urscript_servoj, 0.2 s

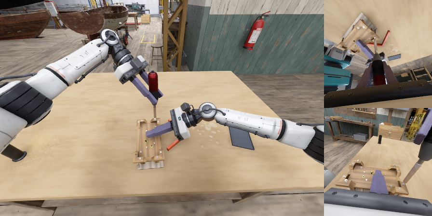R joints 64 39 -84 95 -53 39 -70, 446 42 847, -5 89 -46, 100 5 0, 0. L joints 85 15 -67 49 -61 98 100, 521 6 989, -36 -63 -69, 87 -50 0, 36. Torso joints 302. Base. Camera 152 -3 1276, 73 -2 -68, -3 -100 0
servoj([1.1243, 0.6870, -1.4748, 1.6567, -0.9273, 0.6807, -1.2147]) # right
rq_move(255) # right
servoj([1.4850, 0.2607, -1.1758, 0.8549, -1.0643, 1.7089, 1.7453]) # left
rq_move(183) # left
set_torso([0.302])
set_base([0.000, 0.000, 0.0000])

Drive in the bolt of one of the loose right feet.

servoj([1.1266, 0.6843, -1.4854, 1.6527, -0.9375, 0.6813, -1.2078]) # right
servoj([1.4912, 0.2560, -1.1744, 0.8434, -1.0617, 1.7148, 1.7436]) # left
rq_move(255) # left
set_base([0.000, 0.000, 0.0004])
